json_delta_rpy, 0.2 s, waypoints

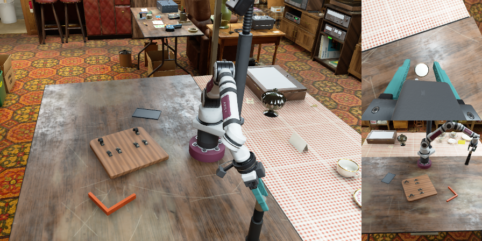R 365 373 196, -17 47 -87, 94 34 0, 52. Camera 1142 506 932, -74 -42 -52, -51 86 3

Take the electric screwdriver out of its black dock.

{"arm": {"position": {"x": -0.7, "y": 2.2, "z": -30.0}, "rotation": {"roll": 0.0, "pitch": -0.1, "yaw": -0.1}}}
